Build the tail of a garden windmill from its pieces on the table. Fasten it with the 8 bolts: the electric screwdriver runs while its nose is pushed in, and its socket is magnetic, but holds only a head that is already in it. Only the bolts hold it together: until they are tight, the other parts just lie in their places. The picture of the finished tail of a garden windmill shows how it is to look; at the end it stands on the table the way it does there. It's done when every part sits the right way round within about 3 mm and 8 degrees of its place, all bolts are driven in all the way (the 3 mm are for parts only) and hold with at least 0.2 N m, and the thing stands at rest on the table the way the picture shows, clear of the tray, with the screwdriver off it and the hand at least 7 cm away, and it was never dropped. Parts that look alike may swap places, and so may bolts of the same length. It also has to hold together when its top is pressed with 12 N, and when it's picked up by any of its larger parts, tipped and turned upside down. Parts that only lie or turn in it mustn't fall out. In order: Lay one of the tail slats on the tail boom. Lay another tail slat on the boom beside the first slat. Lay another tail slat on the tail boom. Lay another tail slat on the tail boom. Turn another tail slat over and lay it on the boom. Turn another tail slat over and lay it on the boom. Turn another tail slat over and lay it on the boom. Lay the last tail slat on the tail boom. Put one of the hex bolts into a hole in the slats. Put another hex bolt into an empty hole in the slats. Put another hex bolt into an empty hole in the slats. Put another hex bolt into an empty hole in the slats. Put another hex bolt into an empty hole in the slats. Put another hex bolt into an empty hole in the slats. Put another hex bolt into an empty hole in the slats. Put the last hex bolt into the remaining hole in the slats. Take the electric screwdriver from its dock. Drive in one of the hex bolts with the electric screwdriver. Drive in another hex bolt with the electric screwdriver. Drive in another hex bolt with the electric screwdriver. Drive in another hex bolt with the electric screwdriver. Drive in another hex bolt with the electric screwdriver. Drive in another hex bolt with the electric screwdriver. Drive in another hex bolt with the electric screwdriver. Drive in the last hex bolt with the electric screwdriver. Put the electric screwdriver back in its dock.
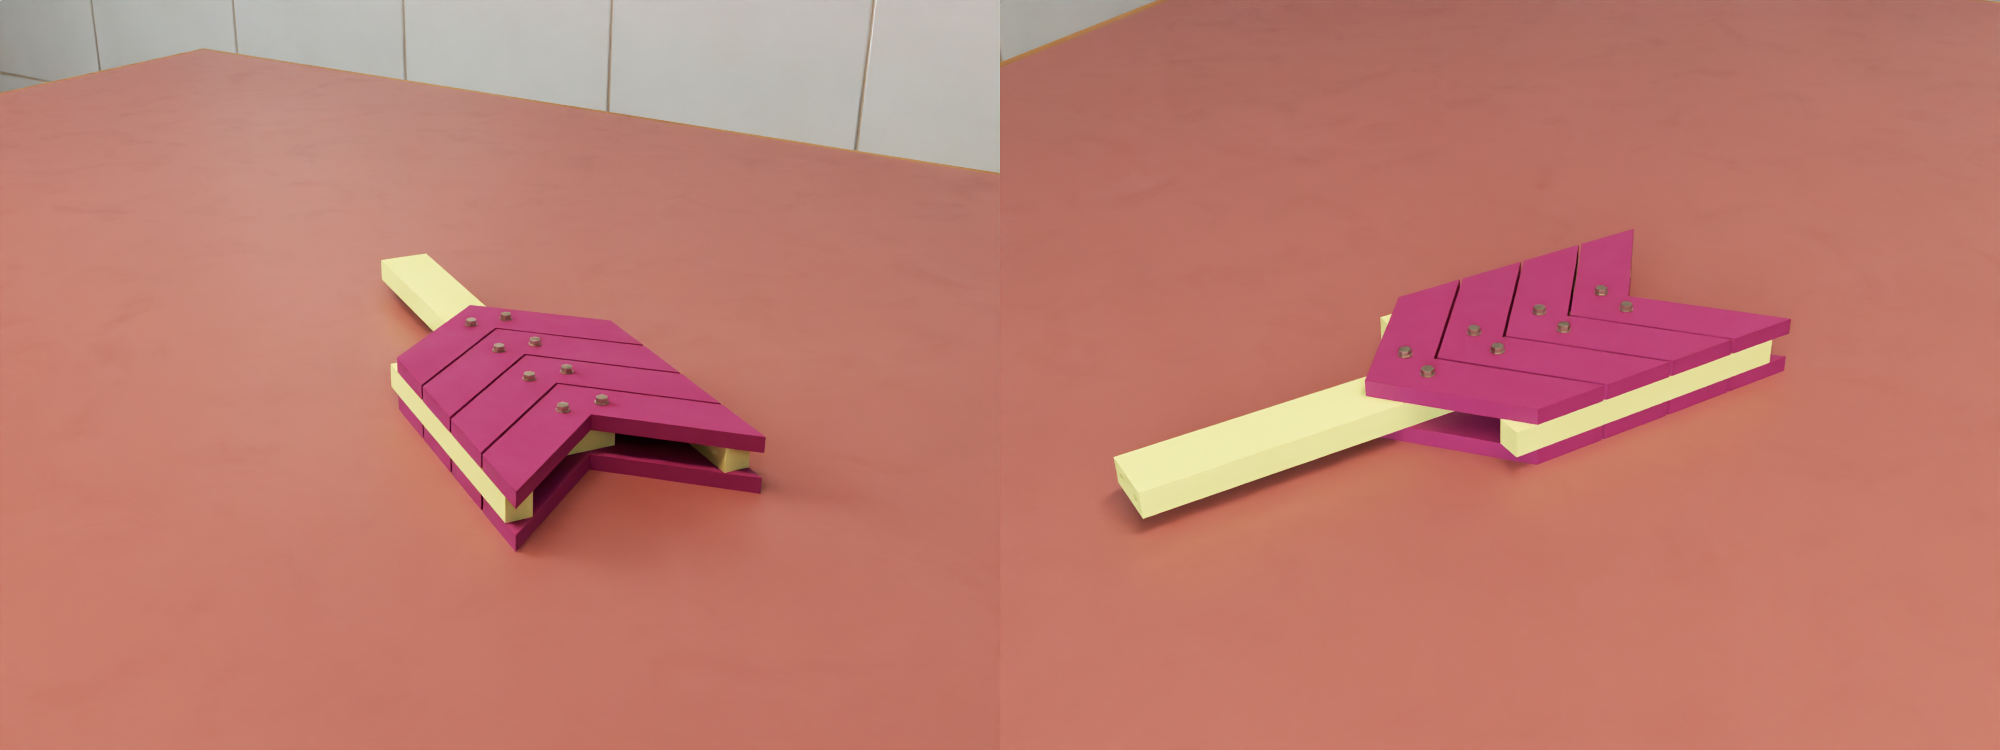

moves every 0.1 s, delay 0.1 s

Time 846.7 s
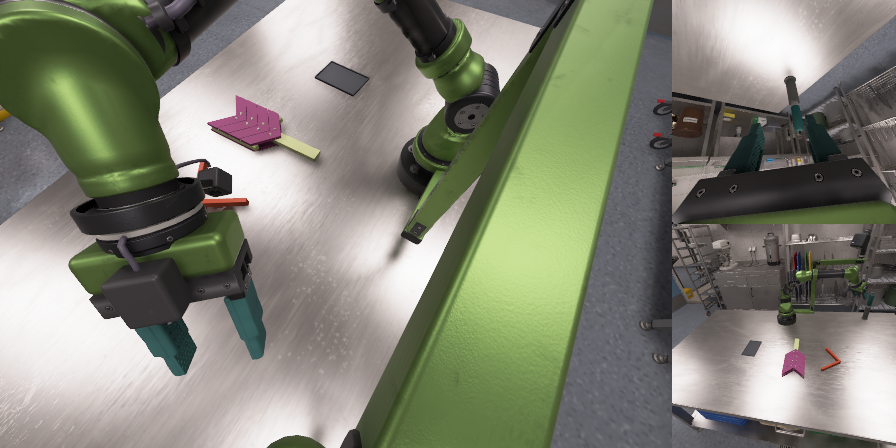C567 R469562244512576437598500519058e498523349

hold
hold
hold
hold
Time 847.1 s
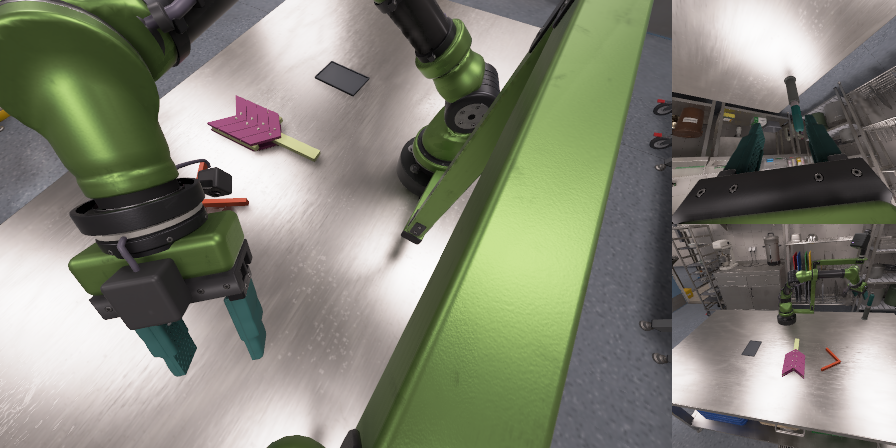C567 R469563244512576437598500519058e498523349

hold
hold
hold
hold
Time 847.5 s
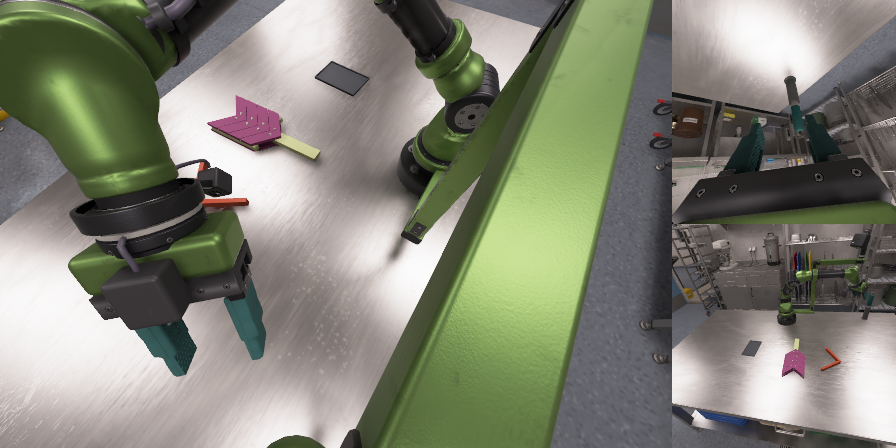C567 R469563244512576437598500519058e498523349

done
